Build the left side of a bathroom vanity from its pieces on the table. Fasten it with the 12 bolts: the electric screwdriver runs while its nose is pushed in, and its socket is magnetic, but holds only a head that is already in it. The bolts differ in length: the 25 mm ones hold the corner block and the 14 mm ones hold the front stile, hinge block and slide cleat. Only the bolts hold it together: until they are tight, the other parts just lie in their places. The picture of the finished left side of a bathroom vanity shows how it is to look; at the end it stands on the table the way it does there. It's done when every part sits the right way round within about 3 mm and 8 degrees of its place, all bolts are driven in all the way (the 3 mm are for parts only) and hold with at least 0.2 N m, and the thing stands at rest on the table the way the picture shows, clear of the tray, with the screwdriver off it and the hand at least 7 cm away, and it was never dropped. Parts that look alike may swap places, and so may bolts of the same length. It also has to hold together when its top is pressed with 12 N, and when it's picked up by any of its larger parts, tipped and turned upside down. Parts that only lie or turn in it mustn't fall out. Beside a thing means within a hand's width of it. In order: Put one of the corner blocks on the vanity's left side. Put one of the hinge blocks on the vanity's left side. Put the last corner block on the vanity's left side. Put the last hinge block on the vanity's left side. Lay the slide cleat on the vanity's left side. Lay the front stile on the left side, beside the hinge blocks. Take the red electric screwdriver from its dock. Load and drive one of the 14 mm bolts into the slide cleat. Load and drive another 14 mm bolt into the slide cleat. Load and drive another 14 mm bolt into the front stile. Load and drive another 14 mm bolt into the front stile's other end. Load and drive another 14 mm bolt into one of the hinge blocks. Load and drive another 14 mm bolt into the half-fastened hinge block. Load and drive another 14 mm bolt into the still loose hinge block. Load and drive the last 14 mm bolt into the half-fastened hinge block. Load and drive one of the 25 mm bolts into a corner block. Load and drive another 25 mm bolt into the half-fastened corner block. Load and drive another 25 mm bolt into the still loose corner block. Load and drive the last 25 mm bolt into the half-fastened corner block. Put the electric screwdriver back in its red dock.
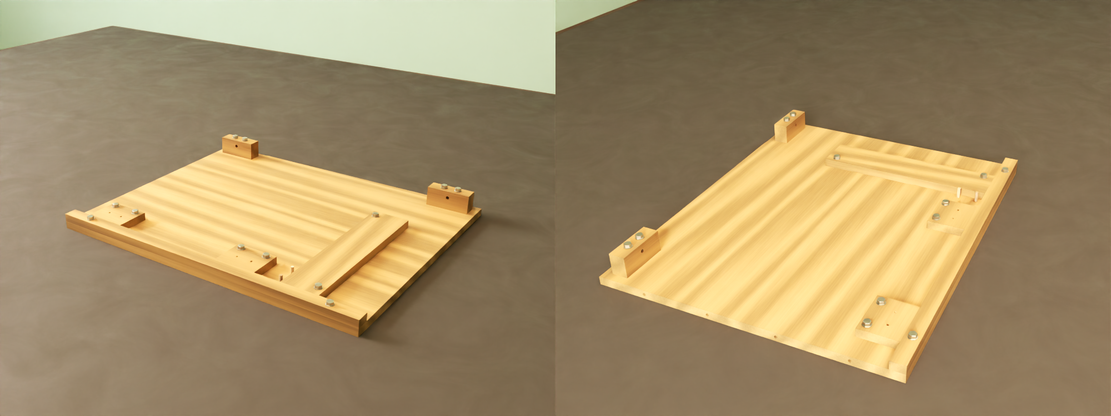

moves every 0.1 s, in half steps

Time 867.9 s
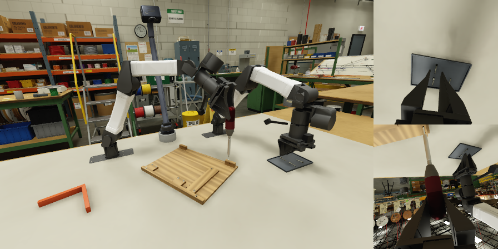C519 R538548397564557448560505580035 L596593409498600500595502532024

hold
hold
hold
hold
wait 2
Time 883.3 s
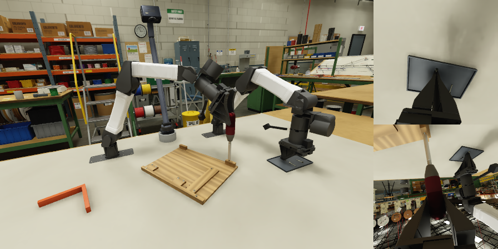C519 R539553398564556448561504579035 L596599409498600500593502536002

R510464499497502486500
R506470500499502490500 L501510502502500499500
R503480501499502492500
R499494503499500498500
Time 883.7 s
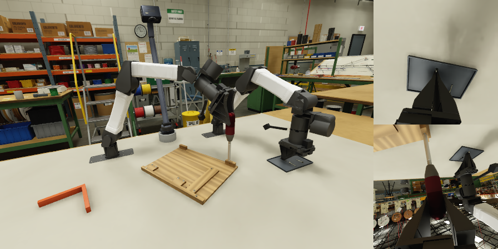C519 R539553398564557448561504579035 L596599408499600500594501535001

R496512506501500504500
R490530508504500511500
R480550511506498519500
R471570514507498527500
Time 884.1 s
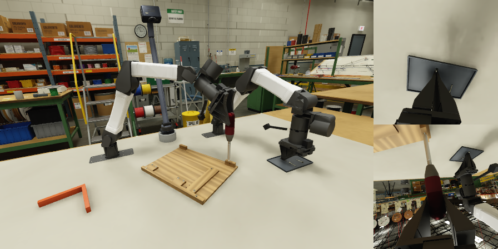C519 R538554398563557448561505579035 L596599409498600500593501536001

R462590519510496535500
R453608518511496540500
R448618522513496544500
R445620525511496547500
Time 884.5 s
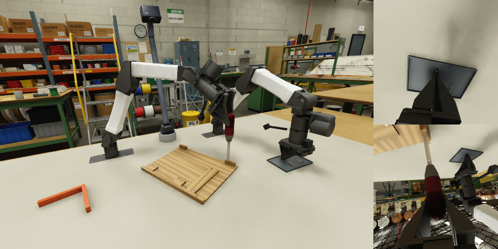C519 R538555399563559449560505580035 L596599409498600500593501536001

R443622519
hold
R441626520
R442624522514496548500
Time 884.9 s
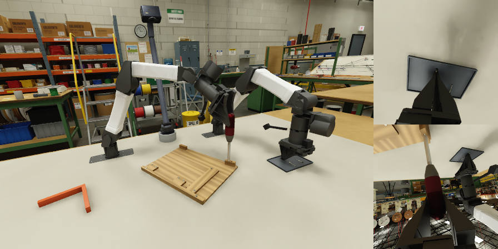C519 R538555398563558448561505579035 L596599409498600500593501536001

hold
R441624524
R441626524
hold
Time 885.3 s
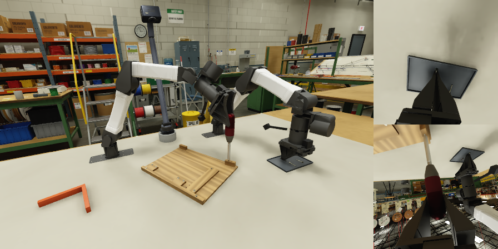C519 R538555398563558448561505579035 L596599409498600500593501536001

R439628520515496550500
hold
R439628525
R438630523
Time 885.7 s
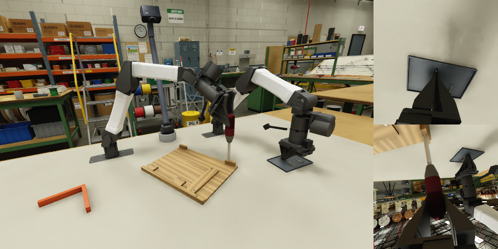C519 R538555398563558448561505579035 L596599409498600500593501536001

R437632521
R437632525515494552500
R436632522
R436634528
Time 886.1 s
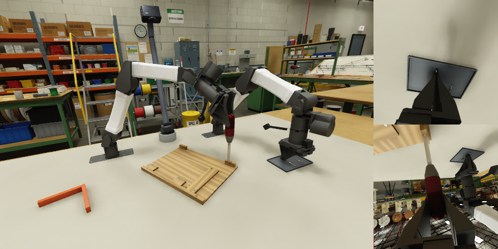C519 R538556398563558448561505579035 L596599409498600500593501535001

hold
R434636522516496554500
R434638522
R433638527
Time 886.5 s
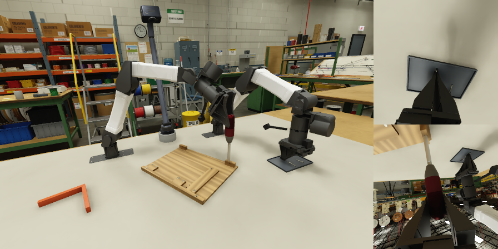C519 R538556398563558448561505579035 L596599409498600500593501536001

R434640528
R430642525516494556500
R430642523
R430642530
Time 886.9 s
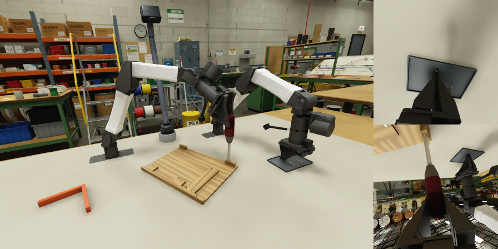C519 R538556398563558448561505579035 L596599409498600500593501536001

R428644530517494558500
R427648527
R427648527
R425650527518494559500
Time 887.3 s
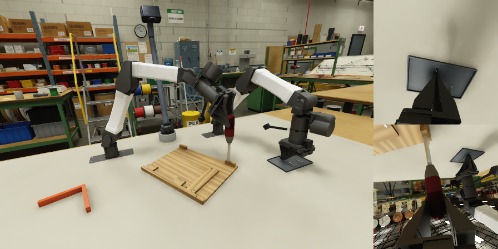C519 R538556398563558448561505579035 L596599409498600500593501536001

R423652528
R422654530
R422656532518494561500
R419658529
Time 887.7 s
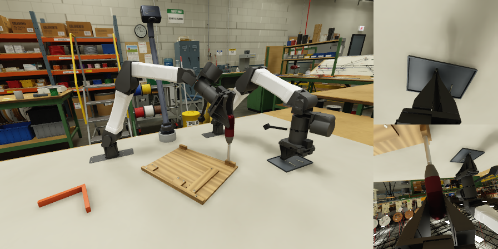C519 R538556398563558448561505579035 L596599409498600500593501536001

R419658529519494563500
R419660529
R417660530
hold
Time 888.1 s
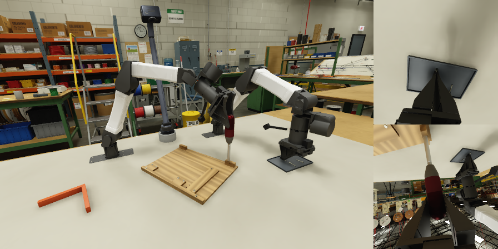C519 R538557398563558448561505579035 L596599409498600500593501535001

R417660530518494566500
hold
hold
hold
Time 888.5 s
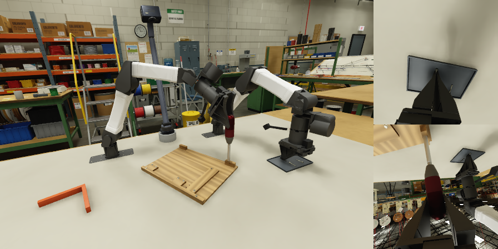C519 R538557398562558448561505579035 L596599409498600500593501536001

hold
hold
hold
hold
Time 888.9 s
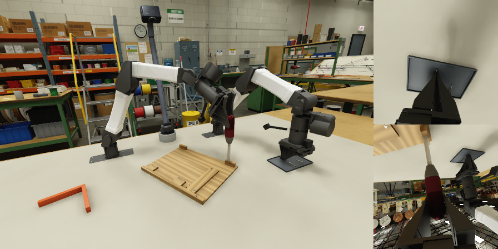C519 R538557398562558448561505579035 L596599409499600500593501536001

hold
hold
hold
hold
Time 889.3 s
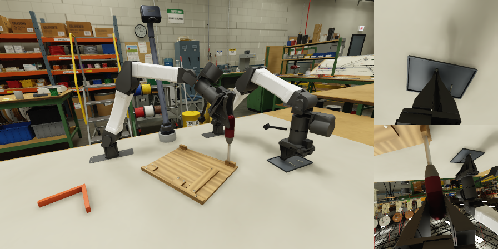C519 R538557398563558448561505579035 L596599409499600500593501536001

hold
hold
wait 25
R422650526518494561500
R448610515513496546500
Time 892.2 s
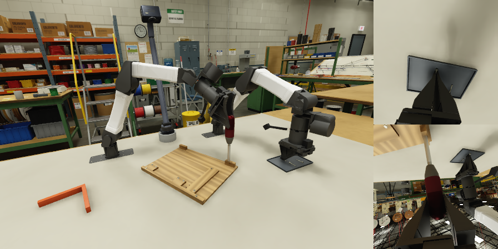C519 R538557398563558448561505579035 L596599409499600500593501536001

R476568510508496531500
R489546504507498521500
R498524501504498511500
R500500500502498499500
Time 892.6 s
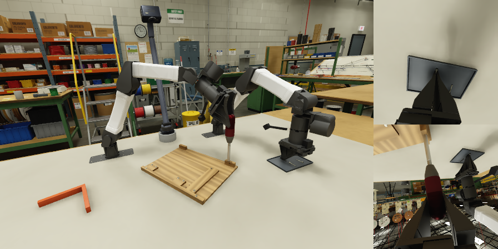C519 R538555397562558448561505579035 L596599409499600500593501536001

R501480497501500489500
R499472496501500483500
R494470494501500477500
R485470494500500468500
